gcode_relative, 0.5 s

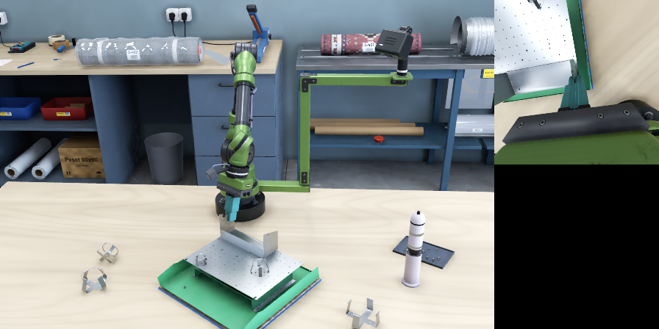R 252 9 124, 22 -15 -96, -58 -82 0, 1. Camera 1553 246 907, -90 -13 -42, -12 99 -4

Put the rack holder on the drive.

G91 G1 X0.4 Y-0.2 Z-0.3 A-0.3 B0.1 C-0.1 S15.5
